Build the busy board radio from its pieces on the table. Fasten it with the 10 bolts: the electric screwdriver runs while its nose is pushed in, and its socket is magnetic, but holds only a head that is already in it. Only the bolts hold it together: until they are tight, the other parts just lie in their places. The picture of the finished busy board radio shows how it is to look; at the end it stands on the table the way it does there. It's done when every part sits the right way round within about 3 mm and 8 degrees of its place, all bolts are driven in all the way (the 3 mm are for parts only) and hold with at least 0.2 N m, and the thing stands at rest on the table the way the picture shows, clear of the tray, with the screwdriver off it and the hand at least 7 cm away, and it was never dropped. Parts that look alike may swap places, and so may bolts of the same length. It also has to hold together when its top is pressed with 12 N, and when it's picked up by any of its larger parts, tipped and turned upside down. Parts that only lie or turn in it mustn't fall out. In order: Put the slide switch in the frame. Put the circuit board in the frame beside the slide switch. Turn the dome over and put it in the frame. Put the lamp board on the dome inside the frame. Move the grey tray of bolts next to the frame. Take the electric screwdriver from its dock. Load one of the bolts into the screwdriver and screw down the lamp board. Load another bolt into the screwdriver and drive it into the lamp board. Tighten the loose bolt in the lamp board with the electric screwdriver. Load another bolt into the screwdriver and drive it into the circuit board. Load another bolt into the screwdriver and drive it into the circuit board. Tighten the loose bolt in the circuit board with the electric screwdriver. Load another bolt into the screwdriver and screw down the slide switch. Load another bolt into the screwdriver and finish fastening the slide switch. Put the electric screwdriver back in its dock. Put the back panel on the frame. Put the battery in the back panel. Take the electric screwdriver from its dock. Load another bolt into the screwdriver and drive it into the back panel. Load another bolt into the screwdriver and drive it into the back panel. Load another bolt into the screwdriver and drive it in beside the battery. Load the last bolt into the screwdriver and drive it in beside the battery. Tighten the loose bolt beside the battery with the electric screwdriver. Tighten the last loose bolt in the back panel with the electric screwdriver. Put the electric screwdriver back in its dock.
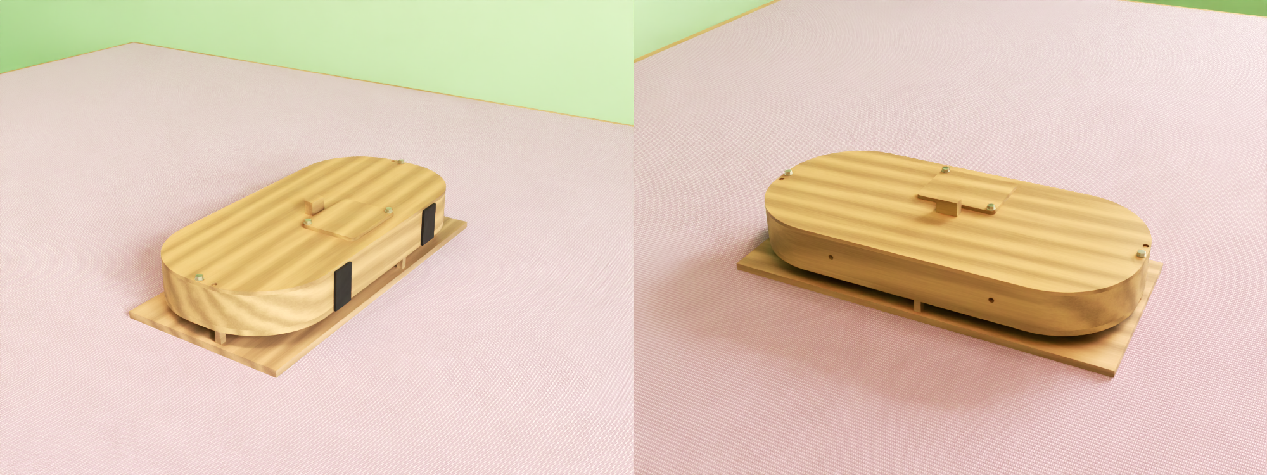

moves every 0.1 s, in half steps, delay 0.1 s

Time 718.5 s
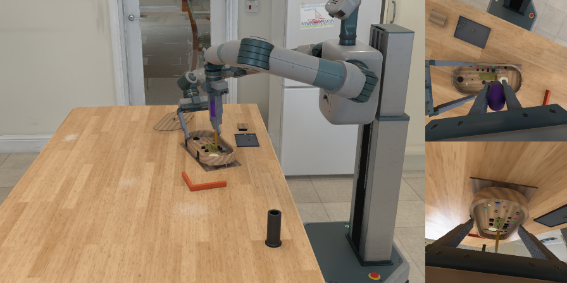C521 R491685744525570433593500536127e534634850 L504663724504600503552500415034e535579645

L503506499
L503506499
L501506498
L498504499
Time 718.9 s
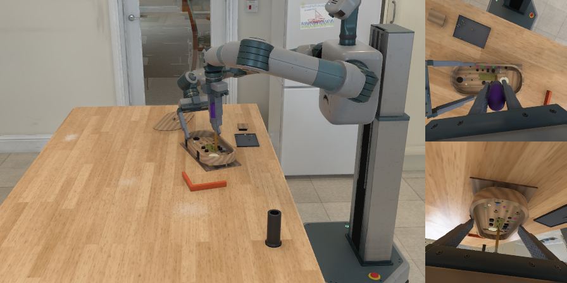C521 R491685744525570433593500536127e534634850 L504665724504600503552500415034e535580645

L499502497
Le501500503
L504504498
L506504497
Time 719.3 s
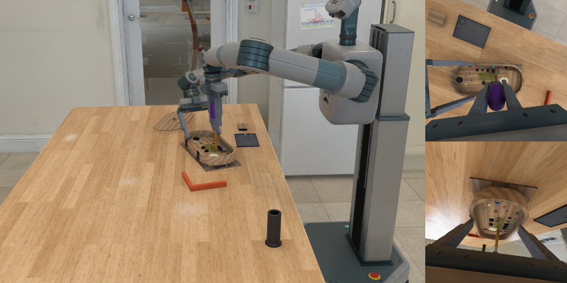C521 R492685744525570433593500536127e534635850 L504665724505600503553500415034e534580646

hold
L505502499
L504502500
L502502504
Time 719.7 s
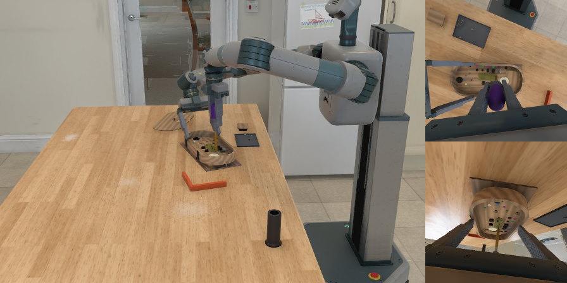C521 R491685744525570433593500536127e534635850 L504665724503600503552501415034e535580645

hold
L501500503
hold
L500502500
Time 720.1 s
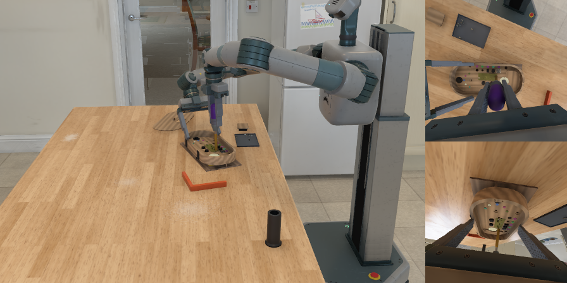C521 R492685744525570433593500536127e534635850 L504665724504600502553500415034e535580646

L501502498
hold
hold
L503502499
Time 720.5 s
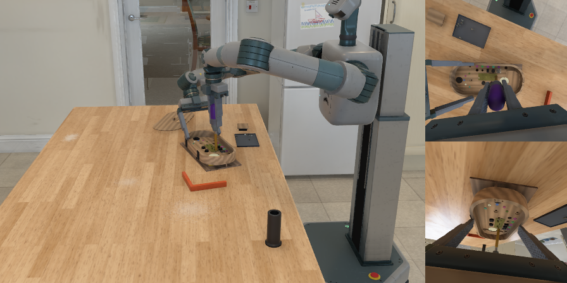C521 R492685744525570433593500536127e534635850 L504665724504600502553500415034e535580646

hold
hold
L503504499
L503506499
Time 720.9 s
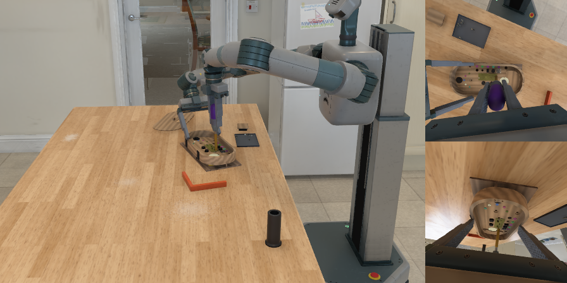C521 R492685744525570433593500536127e534635850 L504665724504600502553500415034e535580646

L503508499
hold
L502506501
hold
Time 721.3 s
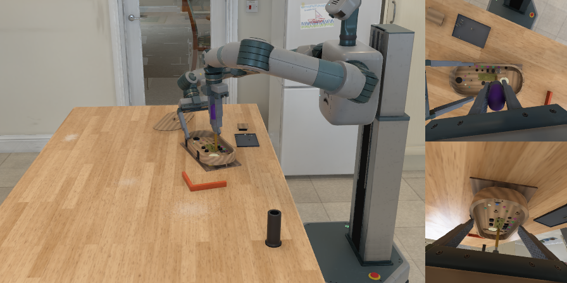C521 R492685744525570433593500536127e534635850 L504666724504600502553500415034e535580646

hold
L503506499
hold
hold
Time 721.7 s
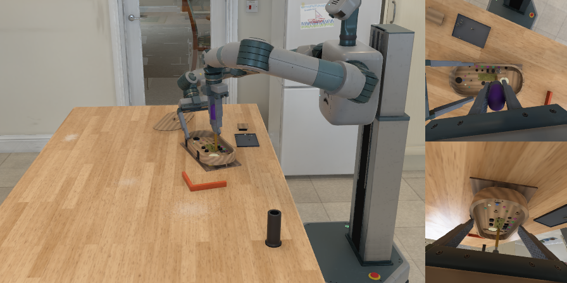C521 R492685744525570433593500536127e534635850 L504666724504600502553500415034e534580646

hold
hold
hold
hold
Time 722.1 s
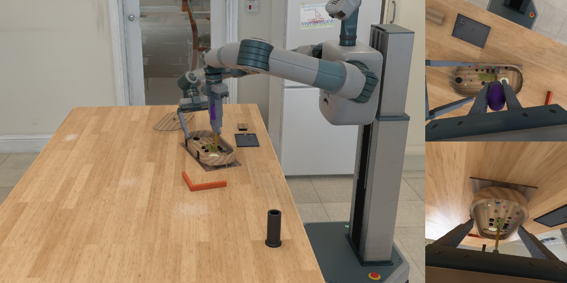C521 R492685744525570433593500536127e534635850 L504666724504600502553500415034e535580646

L503506499
hold
hold
hold
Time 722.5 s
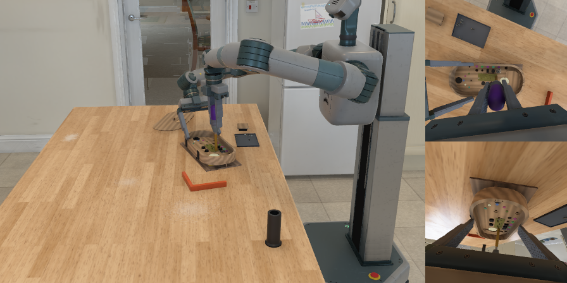C521 R492685744525570433593500536127e534635850 L504666724504600502553500415034e534580646

hold
hold
hold
L502506501
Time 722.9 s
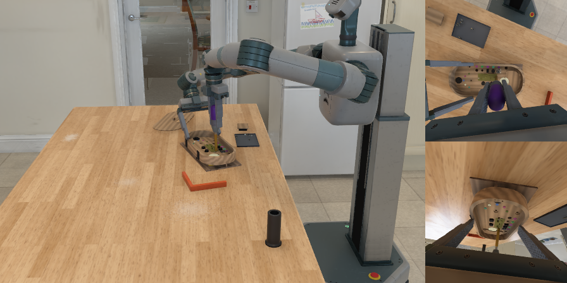C521 R492685744525570433593500536127e534635850 L504666724504600502553500415034e534580646

hold
hold
L502506501
hold
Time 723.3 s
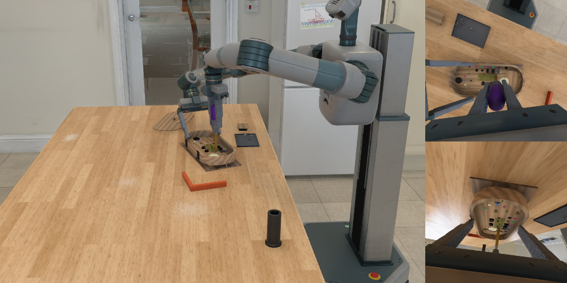C521 R492685744525570433593500536127e534635850 L504667724504600502553500415034e534581646

L503502499
L503498499
L503494499
hold
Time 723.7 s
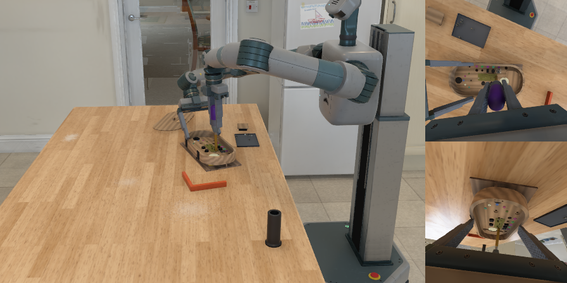C521 R492685744525570433593500536127e534635850 L504666724504600502553500415034e534580646

hold
L503504499
L503508499
L501510498
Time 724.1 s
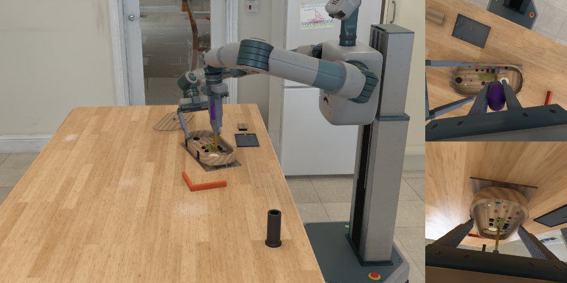C521 R492685744525570433593500536127e534635850 L504666724504600502553500415034e535580646

hold
hold
L501506498
hold
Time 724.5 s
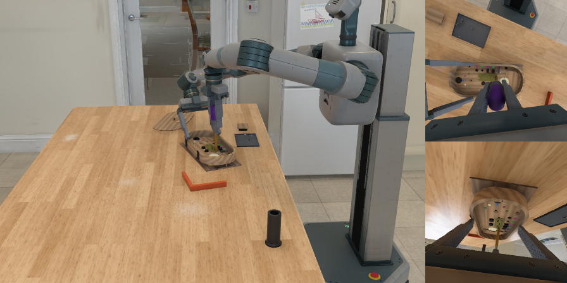C521 R492684744525570433593500536127e534635850 L504667724504600503553500415034e534581646

hold
L503500499
L503494499
L503492499
hold
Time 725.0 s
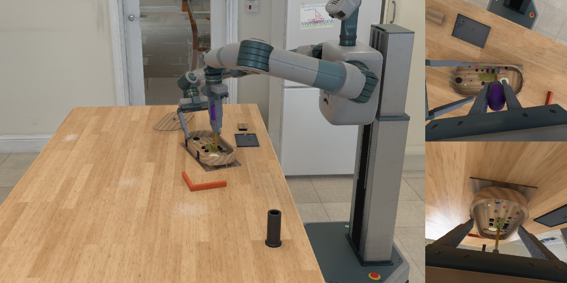C521 R492685744525570433593500536127e534635850 L504666724504600503553500415034e534581646

hold
hold
hold
hold
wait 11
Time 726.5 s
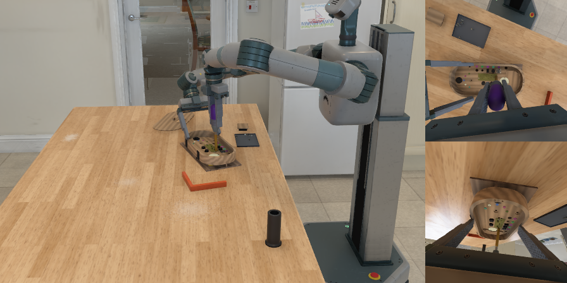C521 R491685744525570433593500536127e534635850 L504666724504600503552500415034e535580646

hold
hold
hold
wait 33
L502492501
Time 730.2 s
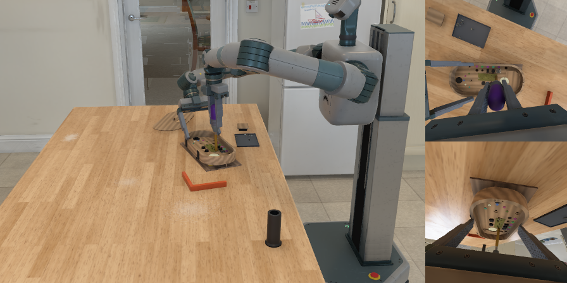C521 R491685744525570433593500536127e534635850 L504666724504600503552500415034e535580646

L502486501
L502474501
L503460499
R502492501 L503442499
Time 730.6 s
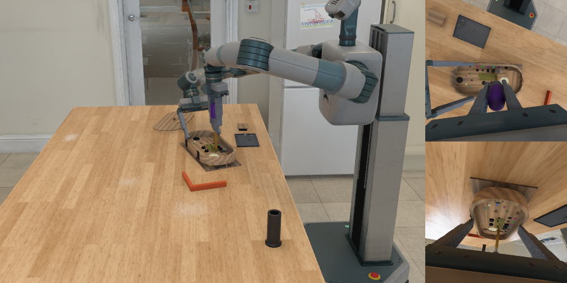C521 R491685744525570433593500536127e534635850 L504664724504600503552500415034e535580646

R501482503 L501428498e511464504
R500468509 L501416498
R496454516500500500481 L500414500
R492442526499498502500 L503426499
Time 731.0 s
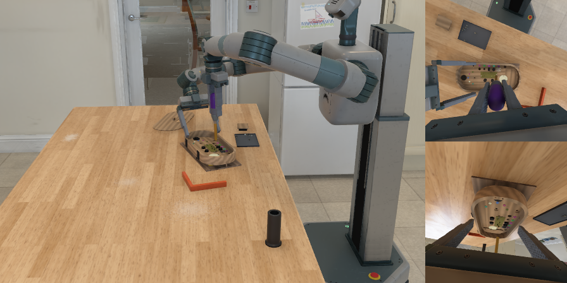C521 R491682745525570433593500536126e534633851 L504653724504600503552500415034e537574645

R489432535500496504476 L502444501
R492434539498486515500 L503466499
R499442538495472525495
R512462532491454543500
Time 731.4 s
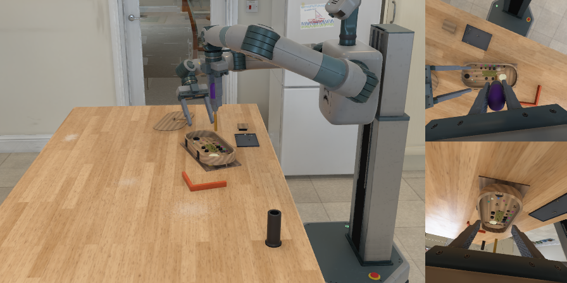C521 R489672751525571434592505540084e534628853 L504644724504600503552500415034e539570646

R522482526490436559495
R533498519488422569500
R539506513487412575495
R541508509486406577500
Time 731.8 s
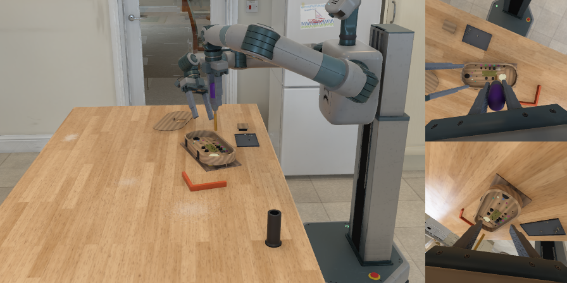C521 R493669755524575439566534567074e536627856 L504644724504600503552500415034e539570646

R540510507486402577495
R541512505487400575500
R541514505488398574495
R543516506490396570500
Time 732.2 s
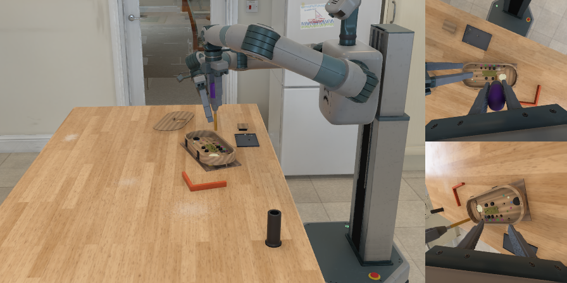C521 R499671756522581446502555583064e537629858 L504644724504600503552500415034e539570646

R541514505489394567495
R541514505490392566500
R540514507491392564496
R540512507492390562500
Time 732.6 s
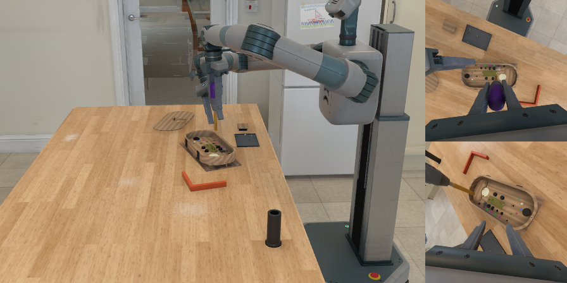C521 R506673757519586453435547560055e538631859 L504644724504600503552500415034e539570646

R541512509493390561495e502502501
R542512508493388556500
R541514509494386554495
R541514509496384551500
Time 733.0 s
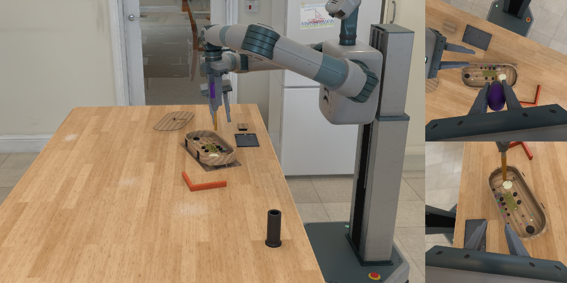C521 R512676758515591461402519505045e538632859 L504644724504600503552500415034e539570646

R542514510497384549495
R543512509498384547500
R543512509500382544495
R542510508501382542500
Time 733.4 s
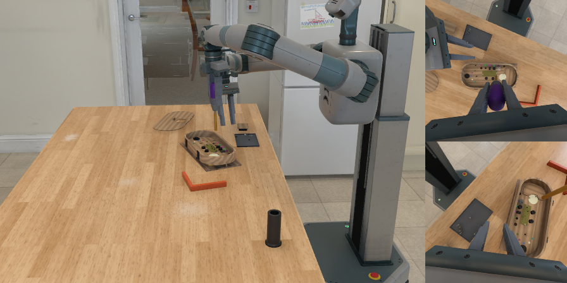C521 R518678760512594469418491443035e539633859 L504644724504600503552500415034e539570646

R539510508502380540495e493494489
R538510506503380536500
R540510507504378534495
R541512505505378531500
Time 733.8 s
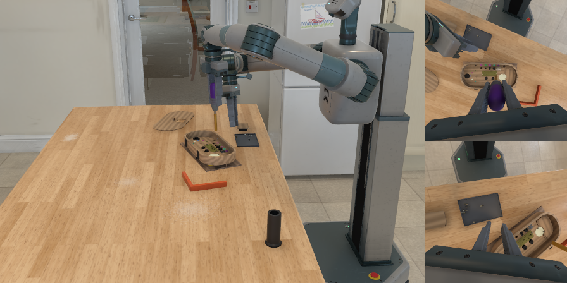C521 R525680761508597477475479405025e538633858 L504644724504600503552500415034e539570646

R540510507506376529495
R540510507507376527500
R540510507509376524496
R542510508509376521500e485490478
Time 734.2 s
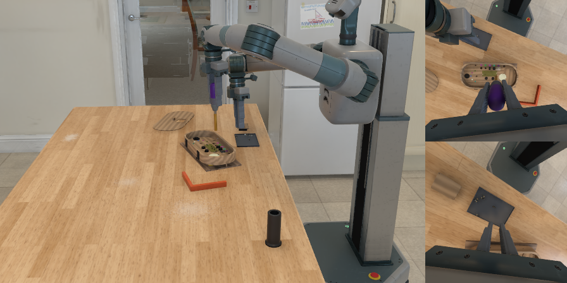C521 R531683762505599485546484412016e536632855 L504644724504600503552500415034e539570646

R542512508511378518495
R539516508510384515500
R534518505509394512500
R528528504508416509500
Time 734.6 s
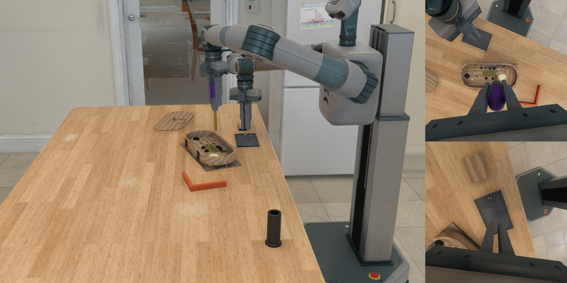C521 R537685764502600493592496461011e534631852 L504644724504600503552500415034e539570646

R521536503508438507500
R513544501505464503500
R507544499502480501500
R504538500
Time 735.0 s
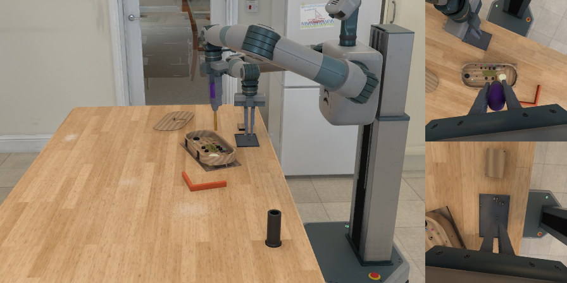C521 R540691764500600497600500494011e533634849 L504644724504600503552500415034e539570646

R503526502
R502514501
hold
hold
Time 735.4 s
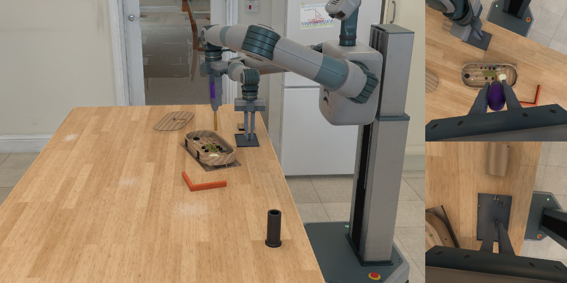C521 R541696764500600497600500496011e534637850 L504644724504600503552500415034e539570646

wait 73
R503500499502500501500
R503504502502502501500
R505508503
hold
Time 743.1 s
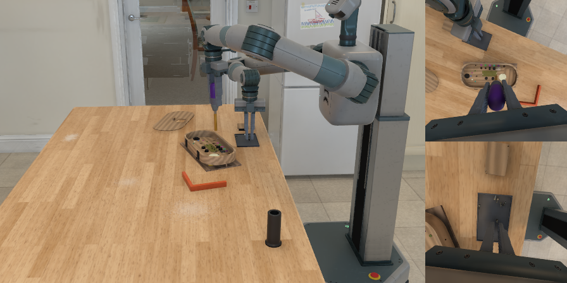C521 R540696764500600498600500496011e534637850 L504644724504600503552500415034e539570646

R503504502
R503504499
R503504499
R503504499
